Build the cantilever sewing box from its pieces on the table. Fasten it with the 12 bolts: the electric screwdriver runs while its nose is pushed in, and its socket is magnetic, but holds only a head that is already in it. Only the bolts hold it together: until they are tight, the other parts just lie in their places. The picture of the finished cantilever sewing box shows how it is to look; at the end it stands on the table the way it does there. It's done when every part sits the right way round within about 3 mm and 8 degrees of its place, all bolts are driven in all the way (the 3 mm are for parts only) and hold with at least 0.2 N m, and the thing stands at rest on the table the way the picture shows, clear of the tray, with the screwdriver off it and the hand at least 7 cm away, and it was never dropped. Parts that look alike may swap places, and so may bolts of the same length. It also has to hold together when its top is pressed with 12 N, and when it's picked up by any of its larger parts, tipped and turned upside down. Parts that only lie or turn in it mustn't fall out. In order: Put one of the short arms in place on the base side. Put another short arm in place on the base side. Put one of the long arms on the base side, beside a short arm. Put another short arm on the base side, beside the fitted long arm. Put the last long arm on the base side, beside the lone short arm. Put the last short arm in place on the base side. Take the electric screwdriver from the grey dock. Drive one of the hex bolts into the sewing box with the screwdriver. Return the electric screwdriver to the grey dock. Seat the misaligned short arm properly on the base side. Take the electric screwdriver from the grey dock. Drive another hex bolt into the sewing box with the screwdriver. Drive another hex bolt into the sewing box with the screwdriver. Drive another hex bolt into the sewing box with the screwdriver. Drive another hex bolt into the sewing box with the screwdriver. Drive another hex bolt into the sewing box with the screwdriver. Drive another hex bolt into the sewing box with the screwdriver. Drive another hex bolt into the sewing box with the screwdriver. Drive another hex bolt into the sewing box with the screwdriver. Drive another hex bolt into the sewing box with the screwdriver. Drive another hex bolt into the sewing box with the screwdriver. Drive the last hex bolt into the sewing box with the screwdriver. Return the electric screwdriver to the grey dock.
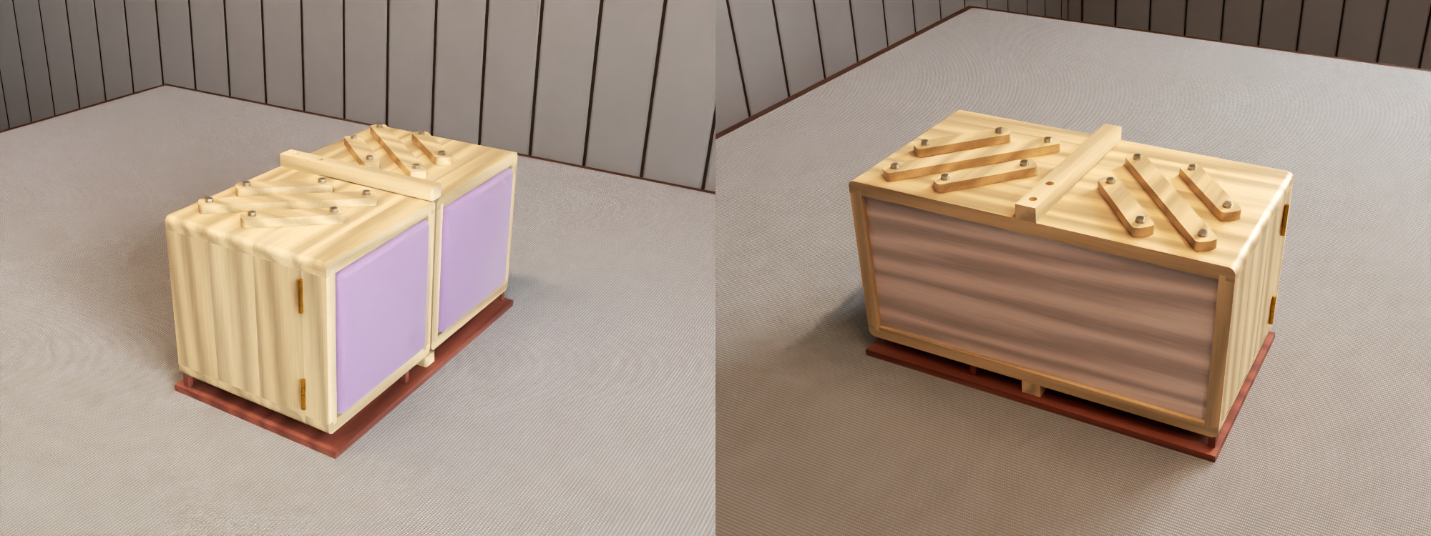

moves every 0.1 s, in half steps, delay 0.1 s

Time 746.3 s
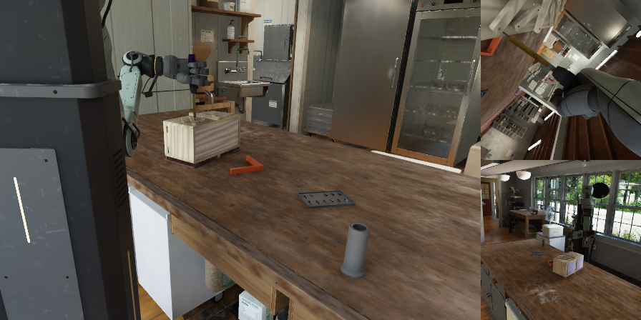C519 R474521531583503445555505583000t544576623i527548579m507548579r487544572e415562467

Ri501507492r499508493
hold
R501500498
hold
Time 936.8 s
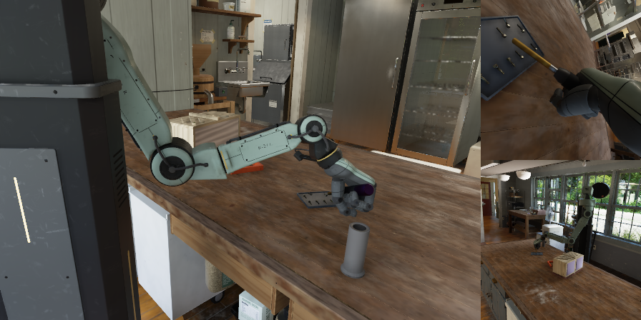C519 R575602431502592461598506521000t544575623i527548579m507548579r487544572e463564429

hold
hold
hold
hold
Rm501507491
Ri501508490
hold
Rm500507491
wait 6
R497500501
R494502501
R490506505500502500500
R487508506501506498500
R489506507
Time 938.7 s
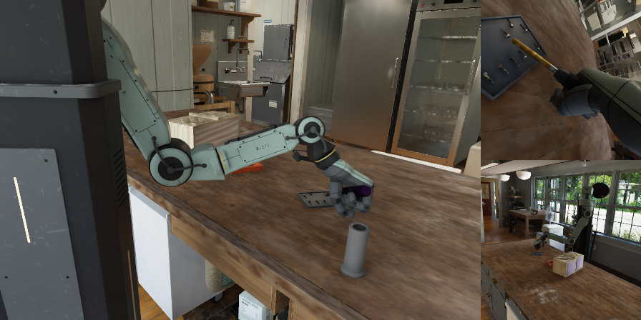C519 R574603432502592461598506519000t544575623i527548579m507548579r487544572e462564430

R492504509500502500500
R495502508m499507491
R496500510
R499498513
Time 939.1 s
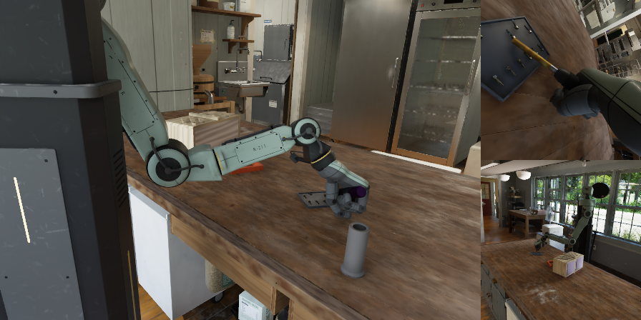C519 R572604434502592461598506518000t544575623i527548579m507548579r487544572e460565430

R498496518
R497498517m500507491
R497500512
hold
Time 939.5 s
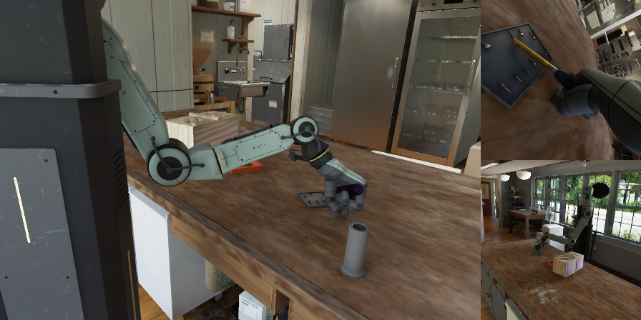C519 R572604437502592461598506518000t544575623i527548579m507548579r487544572e460565431

R499498497
R501498494
R501498494
R500500496
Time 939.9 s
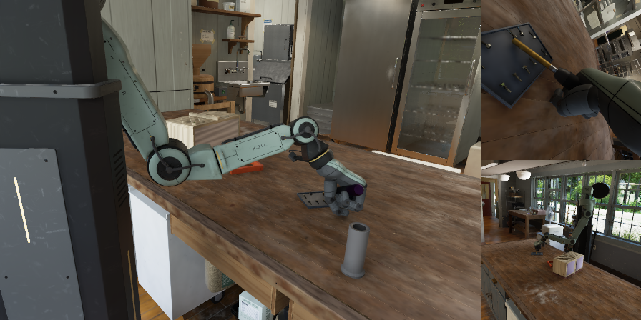C519 R572604436502592461598506518000t544575623i527548579m507548579r487544572e460565431

R499502497
R498502499
hold
Rm501507491
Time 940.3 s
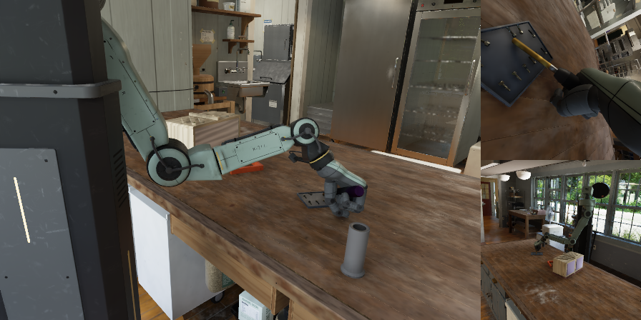C519 R572605436502592461598506518000t544575623i527548579m507548579r487544572e460565431

hold
hold
hold
Rm500507491
hold
hold
hold
hold
Rr498508493
hold
hold
hold
hold
Rr500509493
hold
hold
Rm499507491
Rr499509494
hold
Ri501508491m500507491
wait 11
Rm501507491
hold
hold
R497498501499504502500
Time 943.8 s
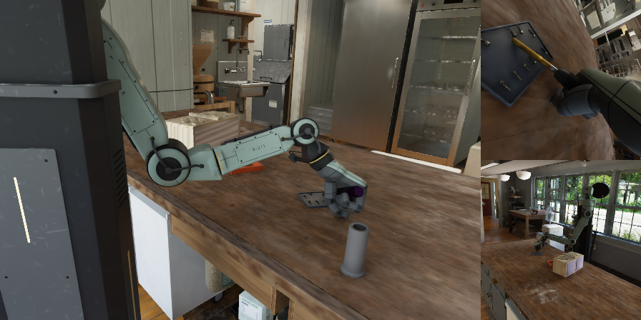C519 R572605436502592461598506518000t544576623i527548579m507548579r487544572e460565431

R490494501496512502500m500507491
R483492501498518503500
R477494502498518503500
R480496502498516503500
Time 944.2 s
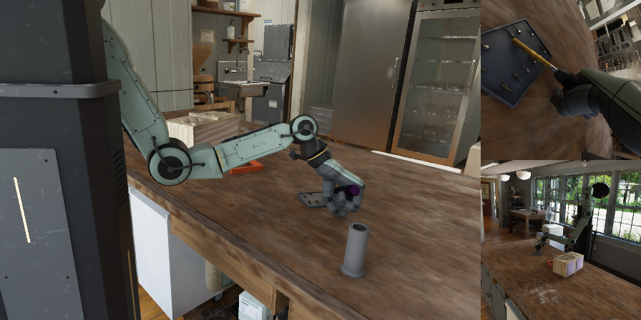C519 R569604436496592460599508508000t544576623i527548579m507548579r487544572e460565432

R489498503
R498498503
R500498504502500501500
R500498504
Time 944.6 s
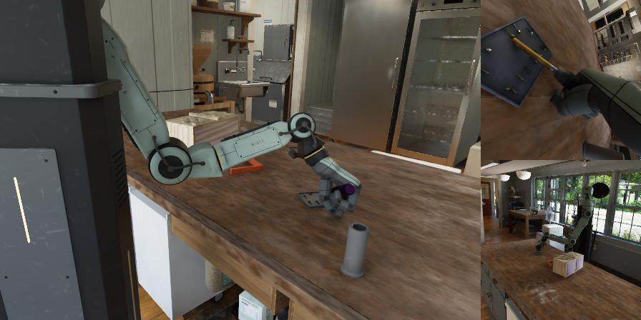C519 R567604436493591460600509503000t544576623i527548579m507548579r487544572e460565433

R499498506
R499500506
R500502504
Rr499508493
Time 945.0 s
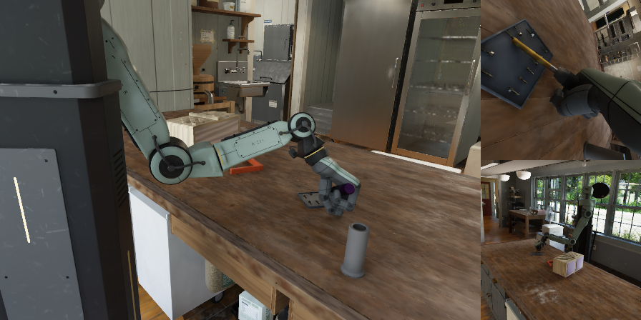C519 R567604437492591460600509503000t544576623i527548579m507548579r487544572e460564434

R500502504m499507491
R499502502
R499500497
R501496494498498496500m500507491
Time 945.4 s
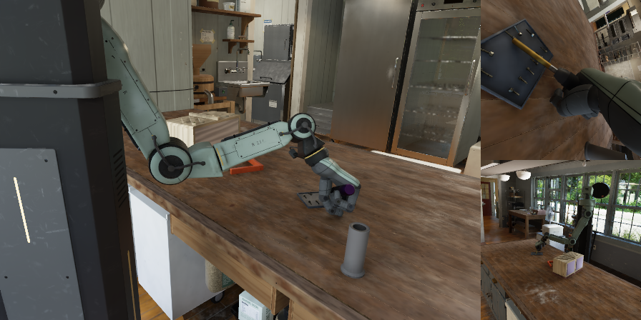C519 R567605437492592461600509502000t544576623i527548579m507548579r487543572e460564433

R505496496499494490500
R506498499502492485500
R509498501501492484500
R507500504501494487500
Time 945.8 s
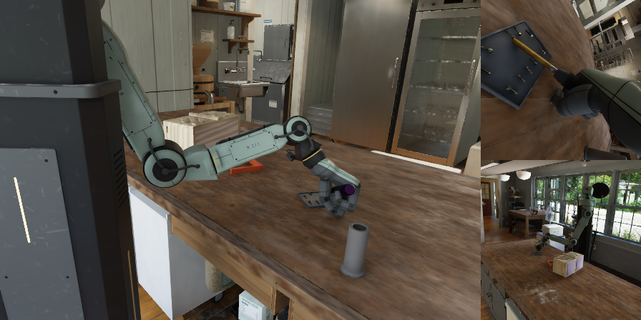C519 R568604437501592461600502507000t544576623i527548579m507548578r487543572e457566432

R504500505
R501500503
R501502503
R498502503
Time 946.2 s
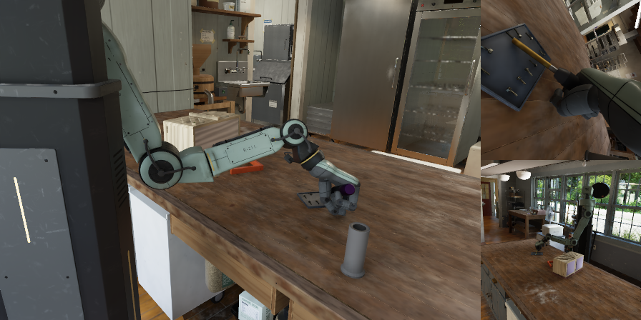C519 R570605437506592461600497509000t544576623i527548579m507548578r487543572e455567432

R498502503m501507491r500509494
R499502502498498499500
R499498497
R500496496499498497500r499509494
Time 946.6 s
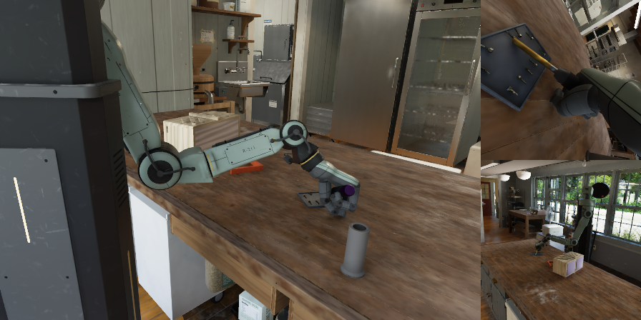C519 R569605437507592461600497509000t544576623i527548579m507548579r487544572e455567432

R504496498499496490500m500507491
R507496500500492486500
R508498503501492484500
R506500501501494487500
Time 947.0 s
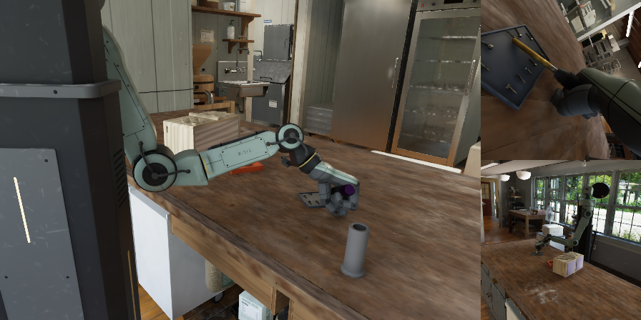C519 R571604437515591461599489514000t544576623i527548579m507548579r487544572e452568431

R502500504
hold
R500502504
hold
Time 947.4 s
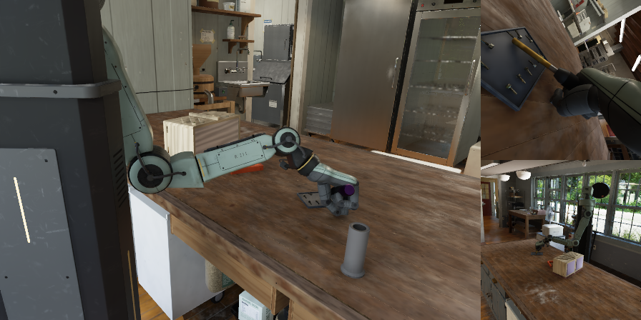C519 R572605437520590462598485515000t544576623i527548579m507548579r487544572e449569430

R500502504
hold
R500500500498500499500
R500498496500498496500
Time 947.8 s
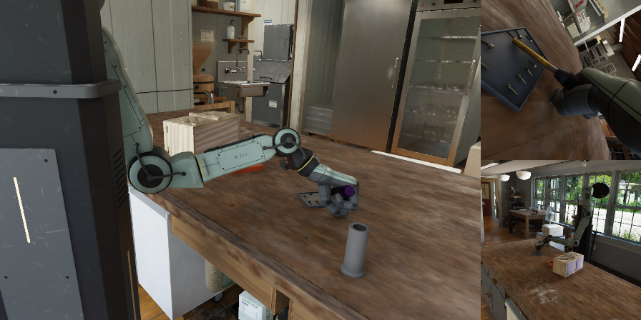C519 R572605437520591463598485515000t544576623i527548579m507548579r487544572e449569430

R505496496499494490500m499507491
R509494496500492486500
R507496500501494484500
R505498503501494487500m500507491
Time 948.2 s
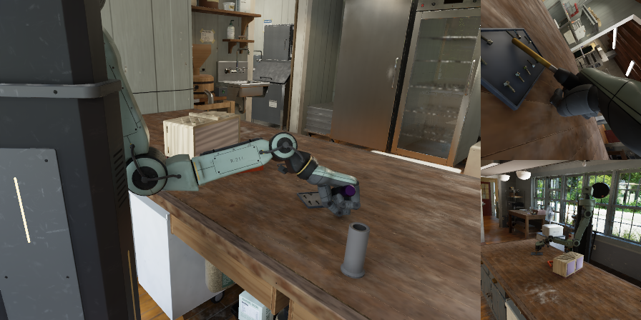C519 R574604437529589464595477520000t544576623i527548579m507548579r487544572e447570429

hold
R502500504
R500502504r498508493
R500502504
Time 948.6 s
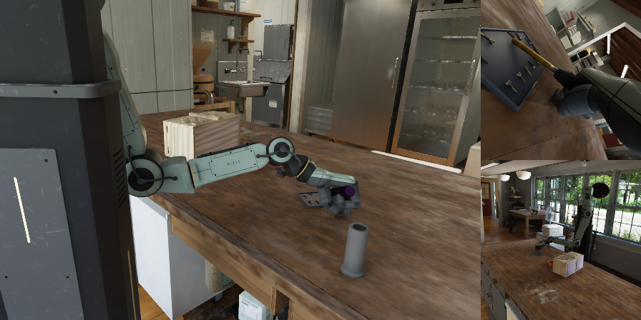C519 R575605438534587465594472522000t544576623i527548579m507548579r487544572e445570428

R499504502
R499502502
R500498500
R500496500r500509494
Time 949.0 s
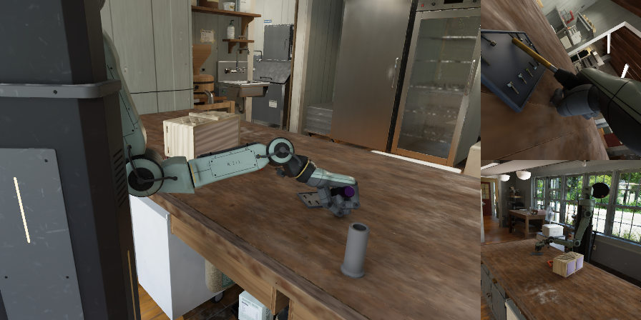C519 R575605438534588466594472521000t544576623i527548579m507548579r486543572e445570428

R499492497
R499492497
R500490496
R500490493
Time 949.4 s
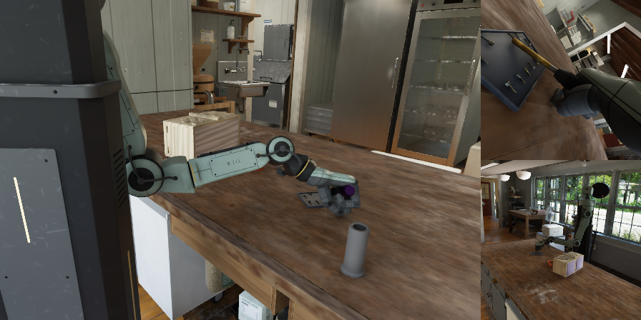C519 R575604438534587465594473522000t544576623i527548579m507548579r487544572e445570428

R498488492m501507491
R498490492
R498490492
R498494492
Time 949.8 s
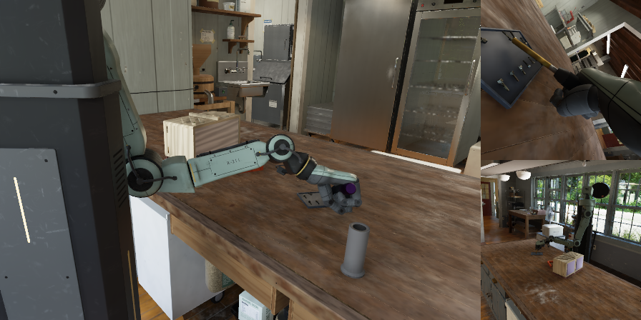C519 R575602436534587465594473522000t544576623i527548579m507548579r487544572e444571428

Rm500507491
Ri502507490
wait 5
Ri501508491
hold
hold
Rm499507491r498509494
hold
Ri501508491
hold
Rm500507491
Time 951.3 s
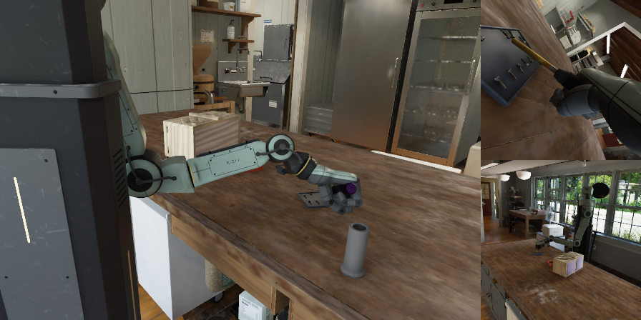C519 R575602435534587465594473522000t544575623i527548579m507548579r487544572e444571428

hold
Rr500509493
hold
hold
hold
hold
hold
Ri501508490m501507491
hold
hold
Rm500507491
hold
Rr499509494
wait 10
R503494499500502504500
R510488499498502511500
R517480499498502518500m499507491
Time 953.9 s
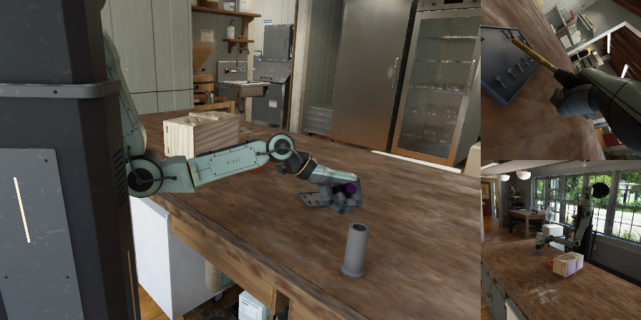C519 R575602435532588464594474521000t544575623i527548579m507548579r487544572e445570428

R524478496497504527500
R528480496495504530500
R530488497494502532500m500507491
R530496497496502533500
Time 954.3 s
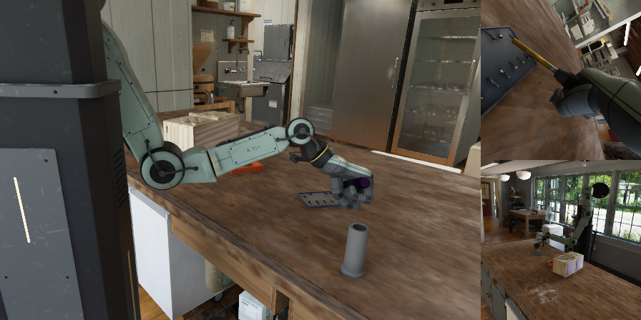C519 R579598434516591461598491519000t544575623i527548579m507548579r487544572e459565430

R533504497497502531500
R530510497499502528500r498508494
R523510500499500521500
R513504501500500512500i501508491
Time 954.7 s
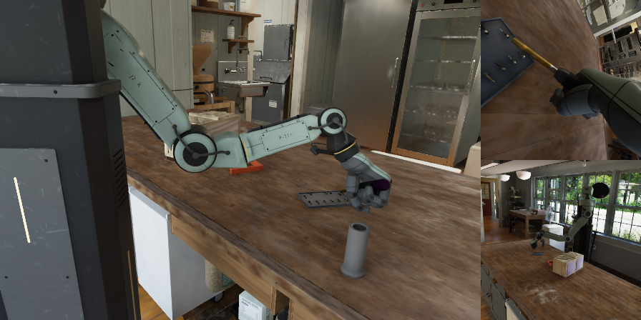C519 R585600433493590458597516518000t544575623i527548579m507548579r487544572e477555433

hold
hold
Rr500509494
hold
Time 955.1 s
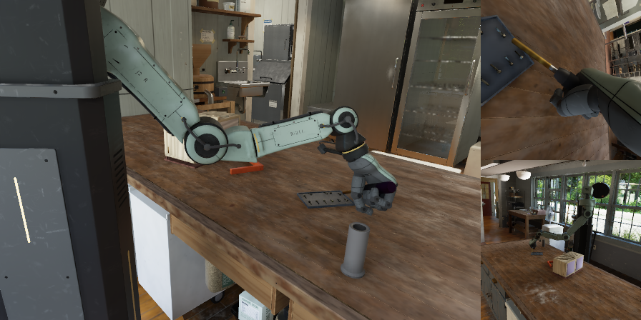C519 R586601433488590457596521517000t544575623i527548579m507548579r486544572e482551433

hold
R500498500m501507491
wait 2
Rr499508493
hold
Rm500507491
